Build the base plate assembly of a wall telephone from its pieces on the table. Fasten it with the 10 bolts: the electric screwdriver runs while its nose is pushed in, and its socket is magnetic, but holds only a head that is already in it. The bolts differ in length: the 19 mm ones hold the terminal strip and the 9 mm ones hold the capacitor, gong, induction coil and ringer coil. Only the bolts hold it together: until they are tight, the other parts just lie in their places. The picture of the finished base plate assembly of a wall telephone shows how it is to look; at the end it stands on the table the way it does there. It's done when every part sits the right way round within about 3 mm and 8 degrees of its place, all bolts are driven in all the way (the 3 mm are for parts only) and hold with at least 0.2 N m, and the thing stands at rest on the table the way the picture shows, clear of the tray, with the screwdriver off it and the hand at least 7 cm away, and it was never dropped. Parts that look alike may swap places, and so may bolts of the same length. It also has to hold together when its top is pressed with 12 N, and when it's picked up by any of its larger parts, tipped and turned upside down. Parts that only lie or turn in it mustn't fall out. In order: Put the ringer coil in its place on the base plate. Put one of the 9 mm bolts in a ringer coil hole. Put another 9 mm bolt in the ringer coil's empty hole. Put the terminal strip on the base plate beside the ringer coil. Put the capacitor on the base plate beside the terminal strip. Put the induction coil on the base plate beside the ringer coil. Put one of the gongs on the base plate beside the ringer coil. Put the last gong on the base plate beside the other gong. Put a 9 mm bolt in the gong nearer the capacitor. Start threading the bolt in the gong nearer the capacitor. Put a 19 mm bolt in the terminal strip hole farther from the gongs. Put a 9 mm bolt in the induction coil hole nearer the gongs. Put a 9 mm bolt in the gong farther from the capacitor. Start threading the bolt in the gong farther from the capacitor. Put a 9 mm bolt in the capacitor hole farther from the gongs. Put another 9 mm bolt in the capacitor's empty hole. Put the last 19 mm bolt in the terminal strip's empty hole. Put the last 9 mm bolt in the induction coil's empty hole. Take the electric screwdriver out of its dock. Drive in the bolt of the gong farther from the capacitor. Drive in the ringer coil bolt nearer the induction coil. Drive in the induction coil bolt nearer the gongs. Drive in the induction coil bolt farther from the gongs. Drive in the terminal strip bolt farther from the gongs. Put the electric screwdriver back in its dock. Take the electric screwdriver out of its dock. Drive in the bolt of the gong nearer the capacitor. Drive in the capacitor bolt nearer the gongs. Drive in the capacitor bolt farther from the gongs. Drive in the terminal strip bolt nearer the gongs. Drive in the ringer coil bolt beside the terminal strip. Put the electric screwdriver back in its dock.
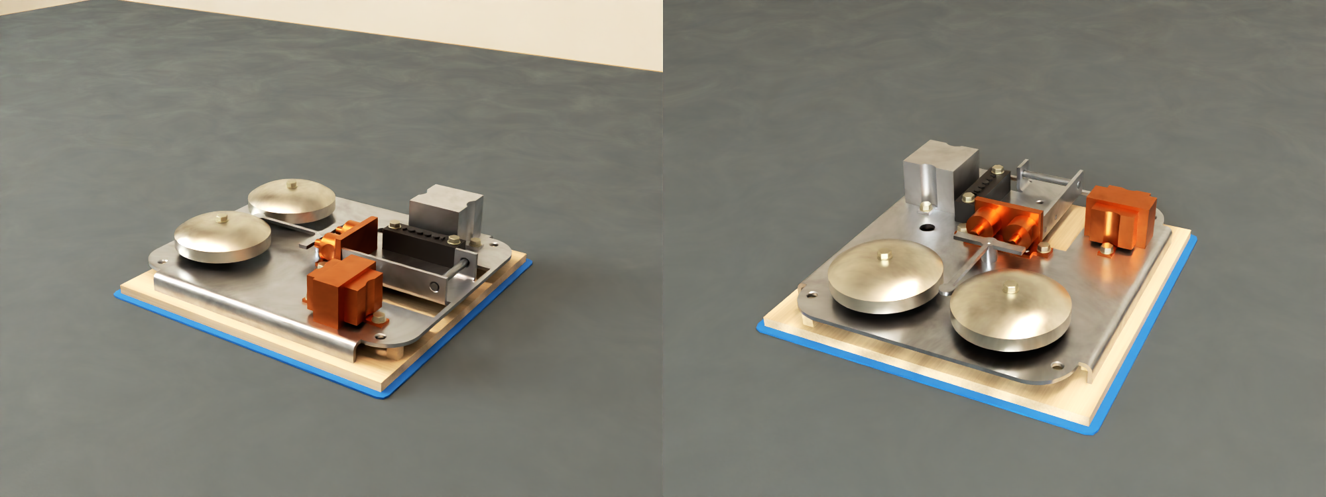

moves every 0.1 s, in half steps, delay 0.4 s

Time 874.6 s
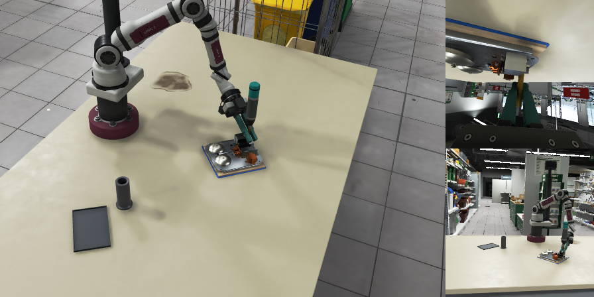C540 R543753562544551426586502552010

hold
R501500502501498502500
R501500502501492502500
R502500504501484502500
R504500505500480500500
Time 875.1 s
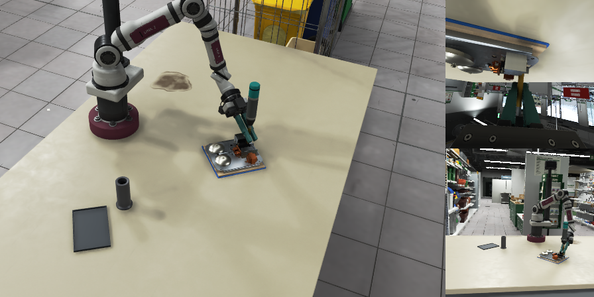C540 R543753562544551426586502552010

R502502504501482502500
R502502504503488501500
hold
hold
hold
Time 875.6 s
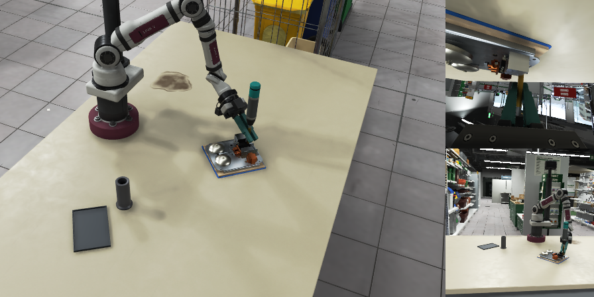C540 R544753563552551431579502562010

hold
hold
hold
hold
hold
